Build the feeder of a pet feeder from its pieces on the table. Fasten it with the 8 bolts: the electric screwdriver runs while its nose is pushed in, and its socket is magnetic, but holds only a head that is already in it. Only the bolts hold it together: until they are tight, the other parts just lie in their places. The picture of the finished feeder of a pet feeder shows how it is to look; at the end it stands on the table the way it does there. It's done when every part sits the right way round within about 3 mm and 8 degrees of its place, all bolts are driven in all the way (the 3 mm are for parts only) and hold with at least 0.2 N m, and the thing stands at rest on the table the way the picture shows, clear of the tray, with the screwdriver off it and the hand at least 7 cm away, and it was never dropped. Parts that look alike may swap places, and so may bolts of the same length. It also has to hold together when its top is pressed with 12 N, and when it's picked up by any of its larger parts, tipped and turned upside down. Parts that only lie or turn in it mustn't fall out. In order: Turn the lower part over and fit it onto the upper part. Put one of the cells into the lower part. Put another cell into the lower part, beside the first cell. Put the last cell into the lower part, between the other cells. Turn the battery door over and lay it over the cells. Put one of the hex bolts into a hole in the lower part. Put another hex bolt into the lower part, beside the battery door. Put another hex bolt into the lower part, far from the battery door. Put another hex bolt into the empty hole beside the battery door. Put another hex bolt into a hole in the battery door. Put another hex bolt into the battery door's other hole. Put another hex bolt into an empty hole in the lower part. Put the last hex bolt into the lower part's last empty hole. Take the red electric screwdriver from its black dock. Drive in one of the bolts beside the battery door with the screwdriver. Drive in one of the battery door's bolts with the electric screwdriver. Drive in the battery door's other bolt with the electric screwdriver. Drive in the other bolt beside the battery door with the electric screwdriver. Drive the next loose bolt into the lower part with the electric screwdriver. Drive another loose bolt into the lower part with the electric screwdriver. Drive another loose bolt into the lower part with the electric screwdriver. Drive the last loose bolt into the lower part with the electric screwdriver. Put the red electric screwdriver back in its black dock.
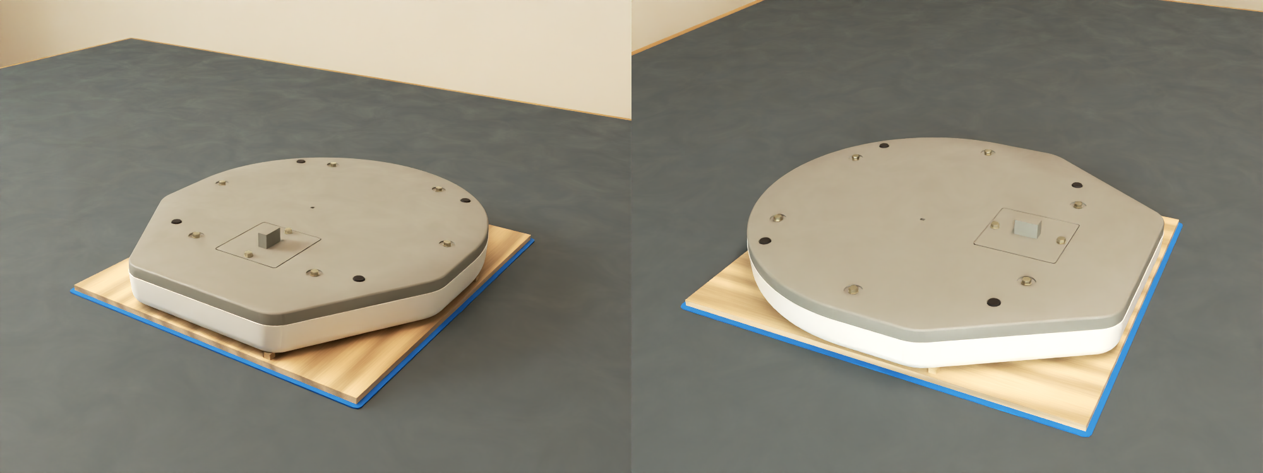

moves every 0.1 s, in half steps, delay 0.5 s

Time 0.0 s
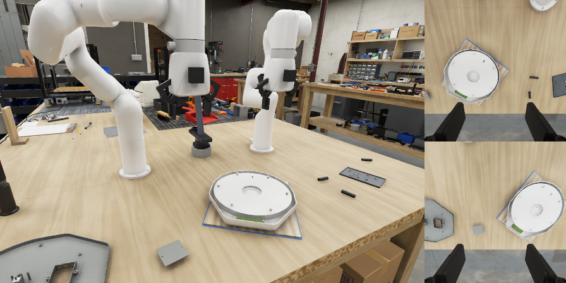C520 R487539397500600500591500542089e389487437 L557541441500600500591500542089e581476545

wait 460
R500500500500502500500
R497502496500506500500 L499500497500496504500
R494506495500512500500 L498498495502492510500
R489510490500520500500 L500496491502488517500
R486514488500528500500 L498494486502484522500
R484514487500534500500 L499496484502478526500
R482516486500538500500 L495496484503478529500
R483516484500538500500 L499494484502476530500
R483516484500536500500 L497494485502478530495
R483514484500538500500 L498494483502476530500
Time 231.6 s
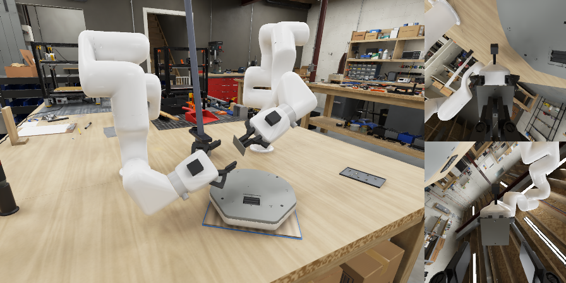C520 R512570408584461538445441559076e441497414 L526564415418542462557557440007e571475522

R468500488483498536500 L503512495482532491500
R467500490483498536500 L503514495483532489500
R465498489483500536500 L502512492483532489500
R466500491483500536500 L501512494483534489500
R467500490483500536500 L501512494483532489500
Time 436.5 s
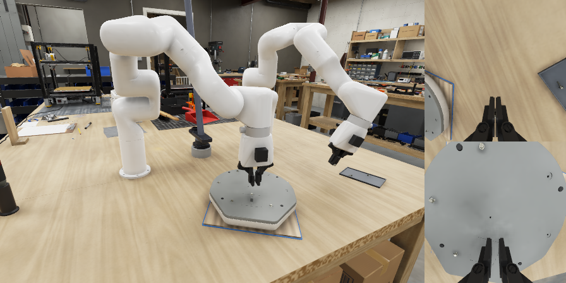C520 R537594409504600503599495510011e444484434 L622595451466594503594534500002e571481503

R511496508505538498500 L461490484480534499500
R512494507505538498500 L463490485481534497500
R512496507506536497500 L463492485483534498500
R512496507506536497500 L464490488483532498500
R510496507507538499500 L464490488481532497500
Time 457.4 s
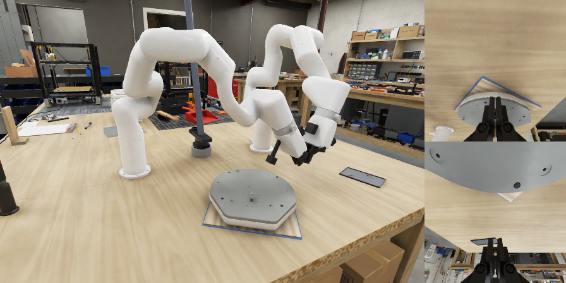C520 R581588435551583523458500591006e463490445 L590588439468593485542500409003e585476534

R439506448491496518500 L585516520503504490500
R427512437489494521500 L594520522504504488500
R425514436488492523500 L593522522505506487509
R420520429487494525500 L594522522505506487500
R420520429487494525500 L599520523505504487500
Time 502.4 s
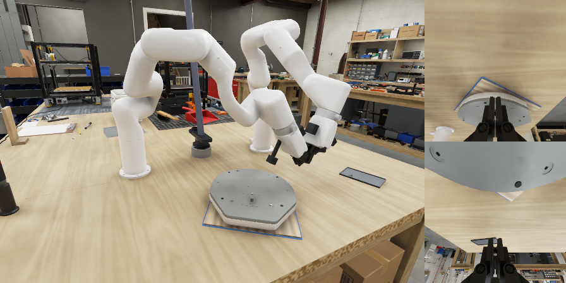C520 R582588435551583523458500591006e464490446 L590588439467593485542500409002e552478519

R486494497500500504500 L522500509503490499500
R476494499495500509500 L530504511504484500500
R464502504493500517500 L538508513505476498500
R455510508490500524500 L539512512508468497500
R449518507487500529500 L539512512508466497509e503502490
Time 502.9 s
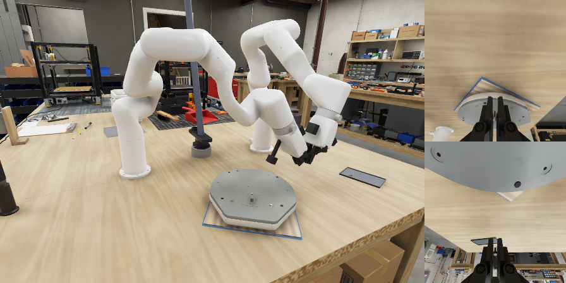C520 R581587435550583524458500591006e464490446 L591588439468593485543500410008e552478519

R446524508485500533500 L541512512508464497500
R446522508485500533500 L543512513508464497500
R444524507485500533500 L542510511509464496500
R446522508486500531500 L544510512509464496500
R452518506487500529500 L542510511508464497500e507502486
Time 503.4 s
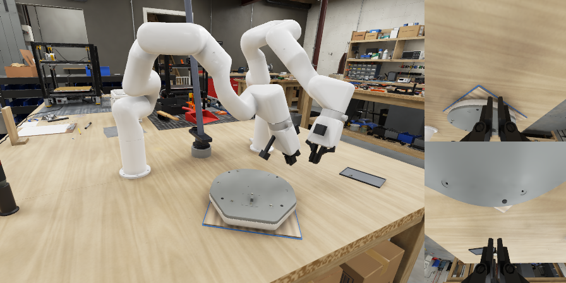C520 R573588435538590518458499591006e461487450 L600590442472595483560504420008e552479517

R460516504487500525500 L542510511508464497500
R471512503491498518500 L541508512508466497500
R482508504496500512500 L541506512509466496500
R493504501496500507500 L542506515509464496500
L539506512506466497500
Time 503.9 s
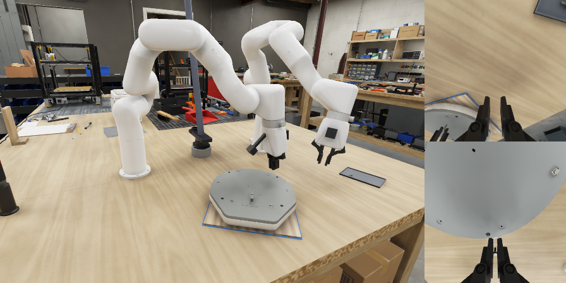C520 R558594437512599506458499591006e460486456 L611593445480596483583507445017e552480513

L543506513508464497500
L542504511508464497500
L539502512508466497500
R500500500 L540502514508464497500
L538502513508464497500
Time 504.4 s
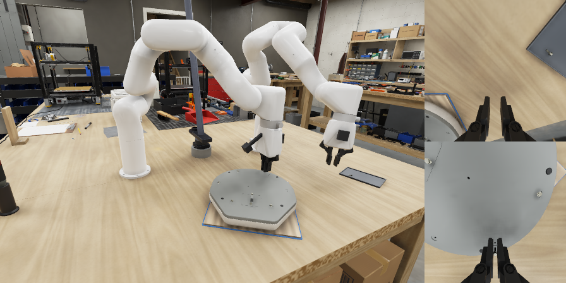C520 R553596438500600500458500591006e461486458 L621595448487598485596509475017e553481508

L538504513508466497500
L538508513508466497500
L540514510509464496500
L539522512509464496500
L540526510508466497500
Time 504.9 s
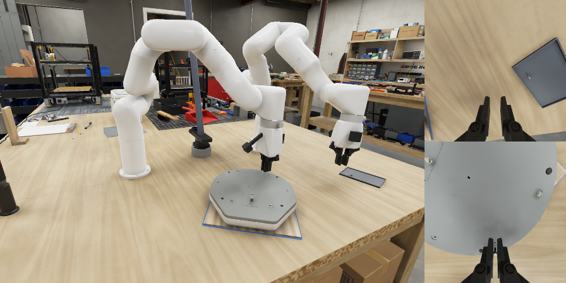C520 R553596438500600500458500591006e461486458 L632596452494599489599507508017e553485500

L536526514507468499500
L531522510505472498500
L523516508504480497500
L514510503502488496500
L506504501501494498500
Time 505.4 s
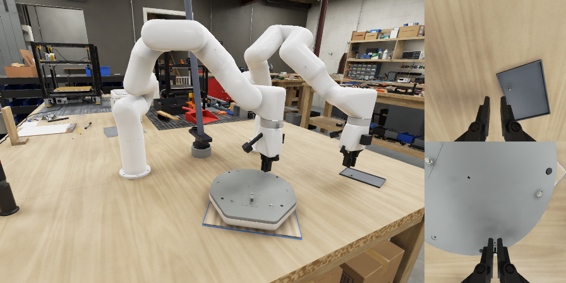C520 R553596438500600500458500591006e461486458 L642599455499600496592503539017e554491491

hold
hold
hold
hold
hold
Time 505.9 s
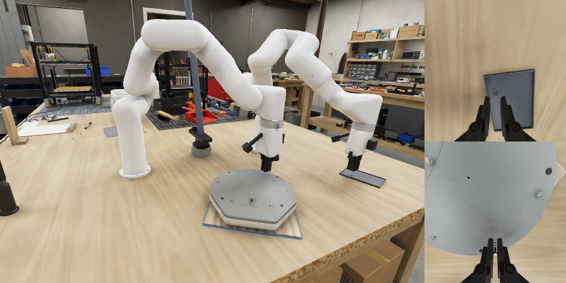C520 R553596438500600500458500591006e461486458 L648604457500600500583500556017e557496483

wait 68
R500502500 L500502500500500500483
R500506500 L498504499
R500512500 L496508500
R500514500 L494512499
R502514501 L491516500
R502510501 L492518498
L494518499
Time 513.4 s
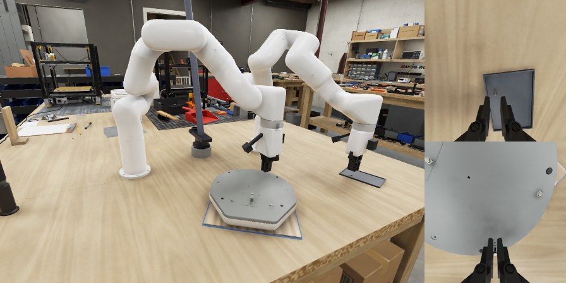C520 R553597438500600500458500591006e461486458 L648604457500600500583500556016e557496483

R500502500 L496518500
R500502500 L499514502
R502502501 L497510501
R502502501 L500506500
L504504502
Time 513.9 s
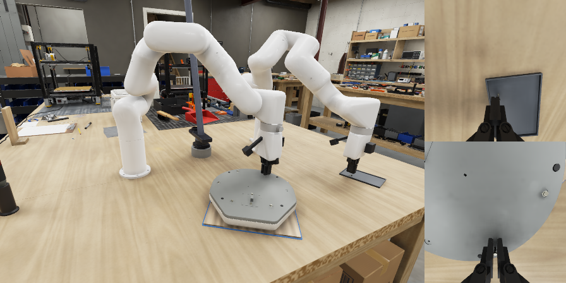C520 R553600438500600500458500591006e463487458 L647608456500600500583500556000e557497482

L510504503
R498502499 L513504505
L515502506
R500502500 L512502504
L510498503500500500534
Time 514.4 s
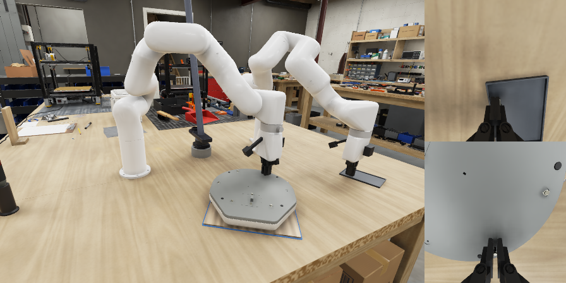C520 R554600438500600500458500591006e463487458 L646610456500600500583500556000e557498481

L505490503
R499504502 L502480505
L496472512500498500500
R500502500502500501500 L493474517502496501500
R500504500 L493480517502496501500
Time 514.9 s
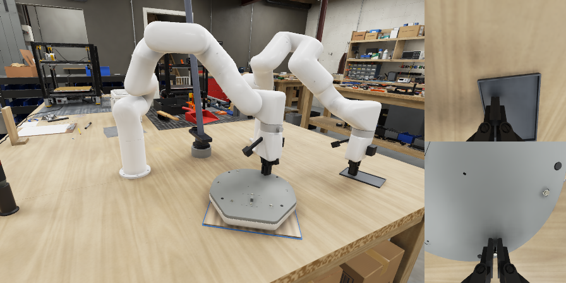C520 R554600438500600500458500591006e463487458 L650610457500600500583500556000e560499480

L495488513500496500500
hold
hold
R500506500
hold
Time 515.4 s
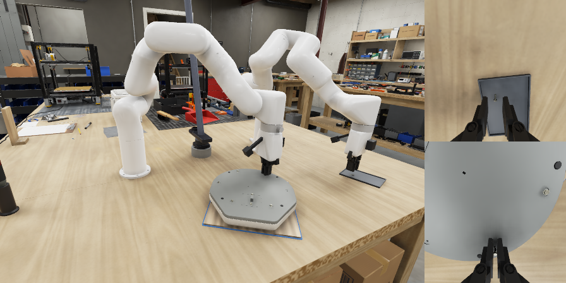C520 R554600438500600500458500591006e463487457 L649605460500600500582500558028e558496483

R498508499
hold
hold
hold
hold
hold
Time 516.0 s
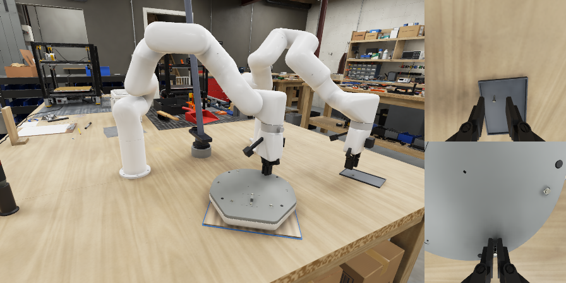C520 R554600438500600500458500591006e464488457 L649604461500600500581500559034e557495484

hold
hold
hold
R496506500
R496500500
R496498500
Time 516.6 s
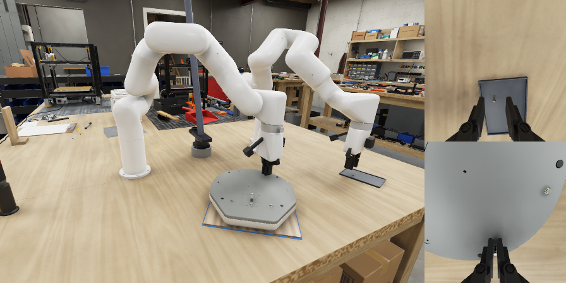C520 R554600438500600501458500591006e463488457 L649604461500600500581500559034e557495484

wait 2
R502500501
hold
R497502501
R496500498
hold
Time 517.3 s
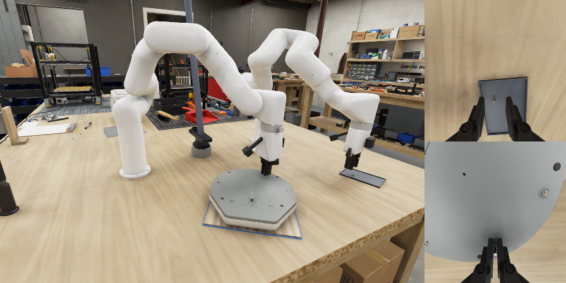C520 R553600438499600501458499591006e463487457 L649604461500600500581500559034e557495484

hold
R503500499
hold
R502500501
hold
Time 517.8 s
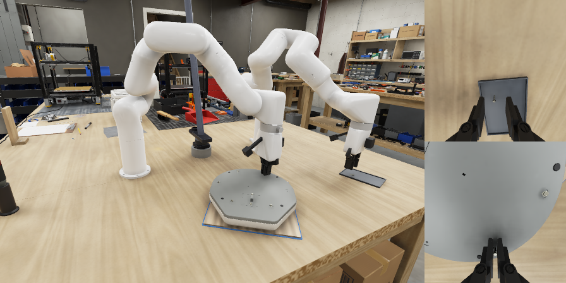C520 R553600438499600500458499591006e463487457 L649604461500600500581500559034e557495484

R501500503
R499500502
R497502501
hold
R498502499
